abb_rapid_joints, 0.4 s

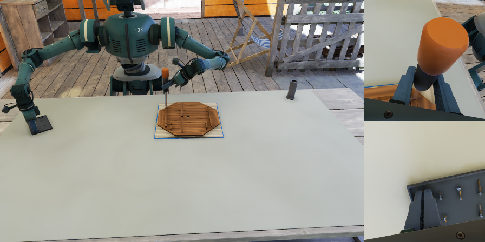R joints 56 66 -64 82 -102 83 -108, 465 -454 16, 0 1 -100, -85 -52 0, 2. L joints 25 62 -22 116 -59 88 -69, 323 191 159, -28 -76 -58, -94 35 0, 29. Torso joints 323. Base. Camera 1610 221 793, -83 3 -55, 5 100 -1
T_ROB_R: MoveAbsJ [56.0,66.1,-63.9,81.9,-101.9,82.7,-107.8], vmax, fine, tool0;
T_ROB_R: g_MoveTo 1.7;
T_ROB_L: MoveAbsJ [24.9,61.8,-22.1,115.8,-59.2,87.9,-69.2], vmax, fine, tool0;
T_ROB_L: g_MoveTo 29.0;
Set_torso [323.0];
Set_base [0.0,0.0,0.0];

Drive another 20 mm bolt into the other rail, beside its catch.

T_ROB_R: MoveAbsJ [56.0,66.0,-63.9,81.8,-101.9,82.8,-107.8], vmax, fine, tool0;
T_ROB_R: g_MoveTo 0.0;
T_ROB_L: MoveAbsJ [24.3,62.0,-22.2,116.6,-60.2,87.5,-69.2], vmax, fine, tool0;
T_ROB_L: g_MoveTo 0.0;
Set_base [0.0,-0.1,0.0];
